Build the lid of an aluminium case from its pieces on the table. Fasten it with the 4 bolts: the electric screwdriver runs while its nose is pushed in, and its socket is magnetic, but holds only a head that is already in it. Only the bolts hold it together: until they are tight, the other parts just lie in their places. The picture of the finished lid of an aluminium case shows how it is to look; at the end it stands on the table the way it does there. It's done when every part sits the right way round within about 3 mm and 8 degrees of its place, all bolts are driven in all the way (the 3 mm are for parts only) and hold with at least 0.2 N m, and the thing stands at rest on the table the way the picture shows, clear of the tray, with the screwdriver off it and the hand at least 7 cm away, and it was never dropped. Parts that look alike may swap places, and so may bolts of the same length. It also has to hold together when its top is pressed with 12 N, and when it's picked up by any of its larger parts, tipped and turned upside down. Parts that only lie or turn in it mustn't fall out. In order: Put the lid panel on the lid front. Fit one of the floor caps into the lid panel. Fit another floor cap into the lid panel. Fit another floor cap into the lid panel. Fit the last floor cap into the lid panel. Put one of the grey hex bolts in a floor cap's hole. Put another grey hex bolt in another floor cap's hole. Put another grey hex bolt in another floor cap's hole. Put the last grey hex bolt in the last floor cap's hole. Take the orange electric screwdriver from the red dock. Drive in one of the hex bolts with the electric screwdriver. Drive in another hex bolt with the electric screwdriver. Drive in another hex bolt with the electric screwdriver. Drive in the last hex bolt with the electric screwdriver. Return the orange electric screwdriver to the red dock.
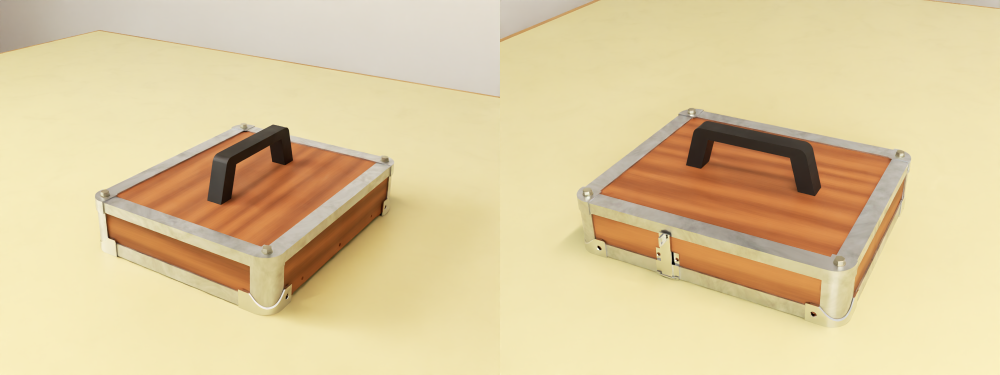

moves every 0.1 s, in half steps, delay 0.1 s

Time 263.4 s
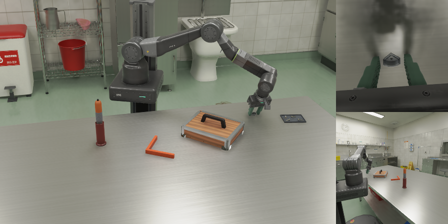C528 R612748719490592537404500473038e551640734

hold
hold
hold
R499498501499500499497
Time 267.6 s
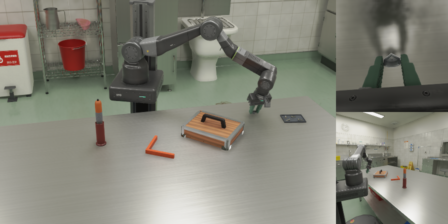C528 R612744719490593534403499475028e550636735

R500488503479510500500
R499494501473512500500
R499496501469512501500
R497498500470514503500
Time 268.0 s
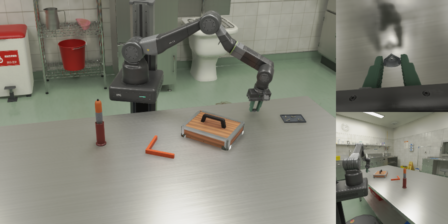C528 R612742719491598517402494483028e549630741

R499496501470514503500
R500496500469514501500
R500496500469512501500
R500496500469512501500
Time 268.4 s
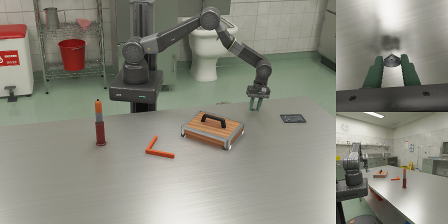C528 R612742719490599496401490495028e549628749

R500496500469514501500
R497498500469514501500
R497498500469512501500
R497500500470512500500
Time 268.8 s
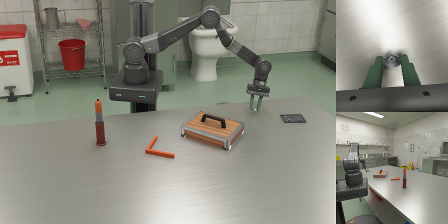C528 R612742719488597477401489506028e550628754

R497500500472514501500
R499498499470514503500
R499496499469514501500
R497498500469512501500
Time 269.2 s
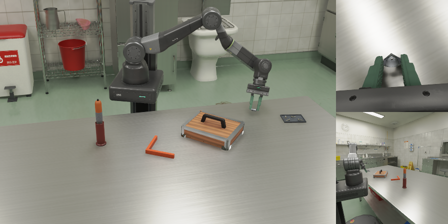C528 R612741719482588456403491520028e552633761

R497498500469512501500
R500498500469514501500
R499500499470514503500
R500500500472512501500
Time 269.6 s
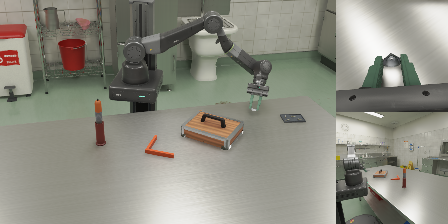C528 R612741719476576439405495532028e555640766

R500502500474510501500
R499508499479510500500
R497514497484506501500
R497516497
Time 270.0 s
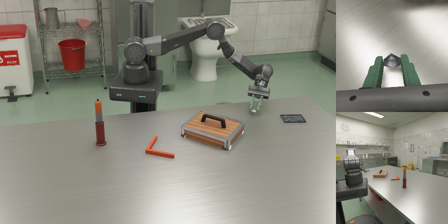C528 R612743719471565430408500538028e558649769

R496516498497500500500
R497512500
R497510500
hold
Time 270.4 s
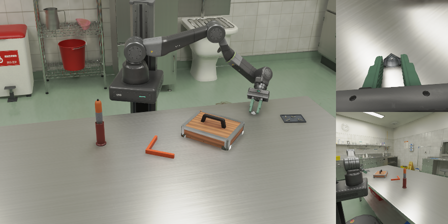C528 R612746719471564429408500538028e559652769

R499502499
R499500499
hold
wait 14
R497500497500502500510
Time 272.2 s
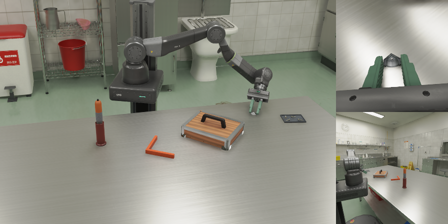C528 R612747719471564429408500538028e559652769

hold
hold
hold
R497498500
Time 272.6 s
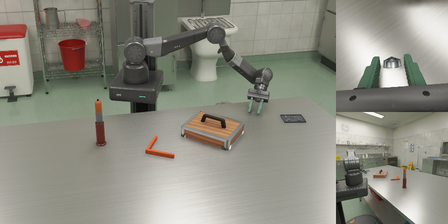C528 R612747719470564429408500539038e559652769

hold
hold
R499498499
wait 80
R499494501
R499486501
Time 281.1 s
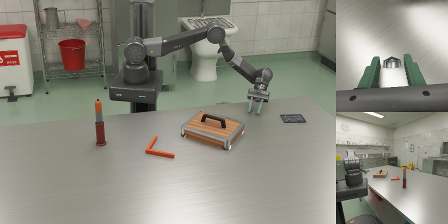C528 R612746719470564429408500539038e559652769

R497478500503500500500
R496476496506500498500
R497476497513500494500
R499480499519498491500
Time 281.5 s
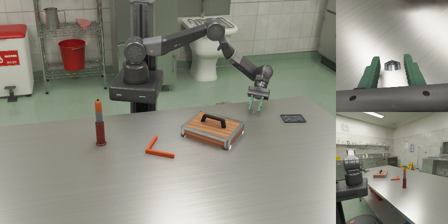C528 R612742719471566431408500539038e558648768

R499486499528498489500
R497494500532500488500
R499494499533500486500
R500496500535500485500
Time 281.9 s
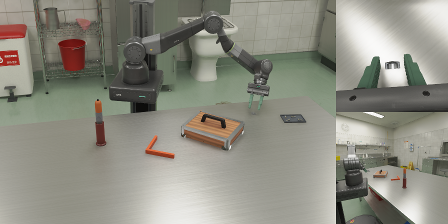C528 R612740719478581446408500538038e554638765

R499494501535500485500
R499496501533498486500
R500496500533498486500
R499496499535500485500
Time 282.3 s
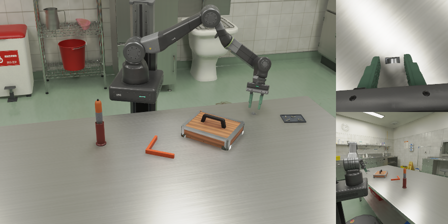C528 R612740719489595470407501538038e550627757

R499494499535500485500
R497494500533500486500
R497494500533500486500
R497496500535498485500
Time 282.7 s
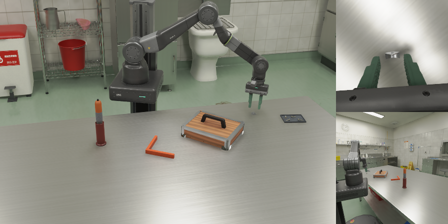C528 R612739719500600495407502538038e546621749

R497496500536498486500
R497494500535500488500
R499494501533500486500
R499494501535498485500
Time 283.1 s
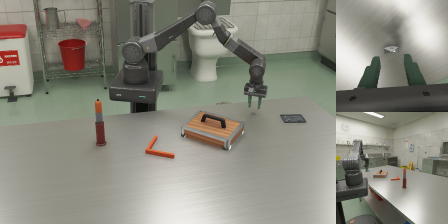C528 R612738719509598517407502538038e544620743

R499496501535498485500
R499496501533500486500
R499496501533500486500
R499496499535498485500
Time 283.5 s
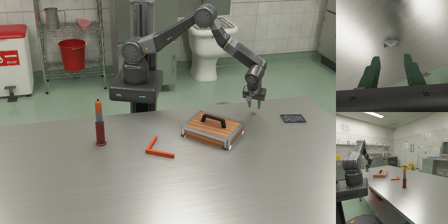C528 R612737720520588543407503538038e542622731

R499496499535498485500
R499496501533500486500
R499496501533500486500
R496500501532498488500
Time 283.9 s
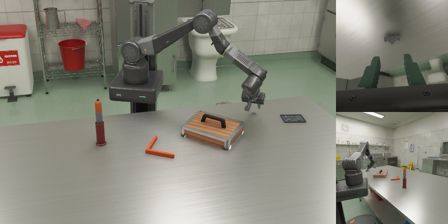C528 R612737720529572563407504538038e541628722

R497504500523498490500
R499508501516500494500
R500508500510500496500
R499510501
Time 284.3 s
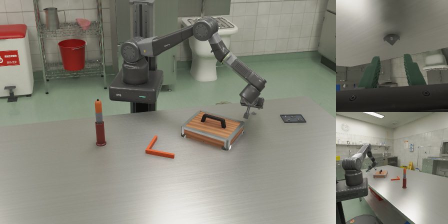C528 R612738720532562572407504538038e541634716

hold
hold
R499500501
hold
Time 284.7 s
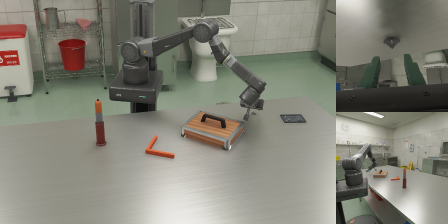C528 R613739720532561572407504537038e541634716

hold
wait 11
R499502501
R499506501
R499512501501502501500
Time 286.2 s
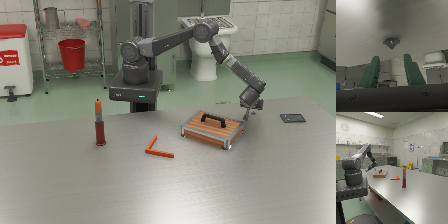C528 R613740720532562572407504537038e542635716

R499516501
R499520501503502503500
R499522501
R497520503
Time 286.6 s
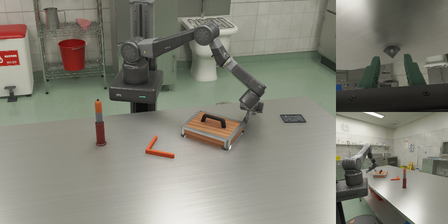C528 R613744720532561573408501539038e543638716

R496514501
R499508501500500500500
R499504501
hold
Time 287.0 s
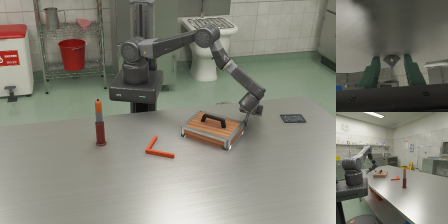C528 R613747720531561573408501539038e543640715

R499500501500500500497
hold
hold
R499500501500500500497
hold
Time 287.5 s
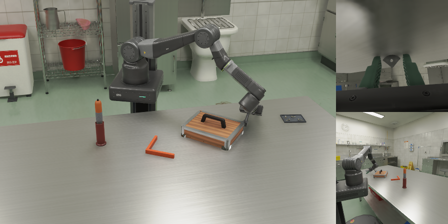C528 R612747720531561573408501539032e543641715

R501500501500500500497
hold
R501500501499500499497
R499500501
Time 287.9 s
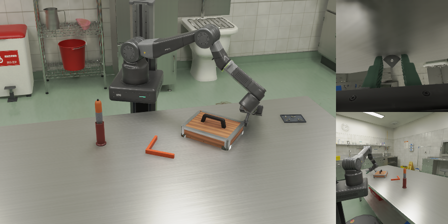C528 R612747720531561573408500538028e544641715

hold
hold
hold
R499500501500500500497
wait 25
R499496501
R499492501
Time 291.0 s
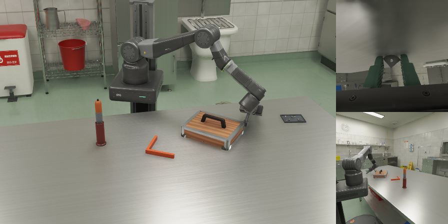C528 R612747720531561573408501538027e543641715

R499484501499500499500
R499478501497498497500
R499474501495492494500
R499476501492486491500
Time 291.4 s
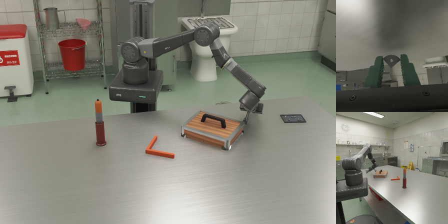C528 R612743720531561573407504536027e543637716

R499484501490482485500
R499492501487478482500
R497498500484476479500
R500500500484474479500
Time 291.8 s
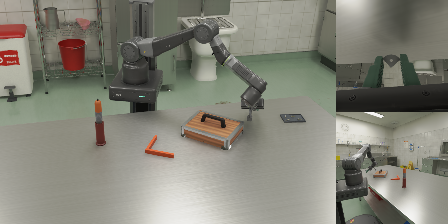C528 R613741720528564571404516523027e543636717

R499500499484474479500
R500500500484476479500
R497498500484476479500
R499500501484474479500
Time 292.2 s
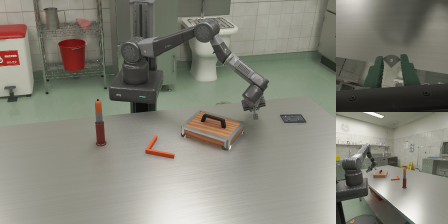C528 R613741720525569568405532502027e543635719

R499500501484474479500
R497500500484474479500
R497498500486476481500
R499496499484476482500
